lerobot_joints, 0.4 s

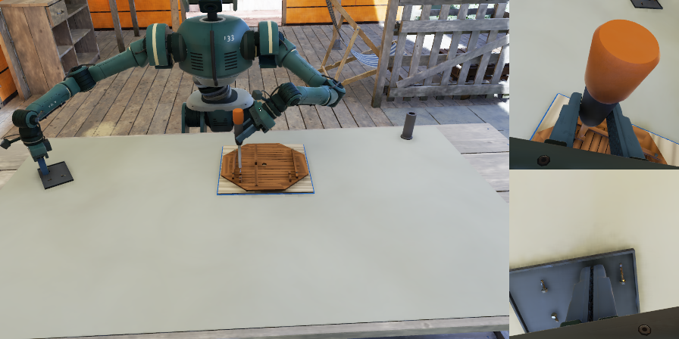R joints 26 70 -24 64 -108 85 -141, 397 -624 15, 0 0 -100, -83 -56 0, 2. L joints 50 45 -45 105 -83 65 -37, 479 88 178, 14 -79 -60, -98 -17 0, 29. Torso joints 332. Base. Camera 1610 95 793, -83 3 -55, 5 100 -1
{"right_j1.pos": 26.2, "right_j2.pos": 70.0, "right_j3.pos": -23.9, "right_j4.pos": 63.8, "right_j5.pos": -107.8, "right_j6.pos": 85.3, "right_j7.pos": -140.9, "right_grip.pos": 2, "left_j1.pos": 50.1, "left_j2.pos": 45.2, "left_j3.pos": -44.9, "left_j4.pos": 105.0, "left_j5.pos": -83.4, "left_j6.pos": 65.4, "left_j7.pos": -36.6, "left_grip.pos": 26, "t1.pos": 331.9, "forward.pos": 0.0, "left.pos": 0.0, "turn_left.pos": 0.0}

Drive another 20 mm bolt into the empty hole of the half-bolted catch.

{"right_j1.pos": 26.2, "right_j2.pos": 70.1, "right_j3.pos": -23.9, "right_j4.pos": 63.8, "right_j5.pos": -107.8, "right_j6.pos": 85.2, "right_j7.pos": -140.9, "right_grip.pos": 0, "left_j1.pos": 49.5, "left_j2.pos": 45.3, "left_j3.pos": -45.0, "left_j4.pos": 105.1, "left_j5.pos": -83.6, "left_j6.pos": 65.0, "left_j7.pos": -37.0, "left_grip.pos": 0, "t1.pos": 332.0, "forward.pos": 0.0, "left.pos": 0.0, "turn_left.pos": 0.0}
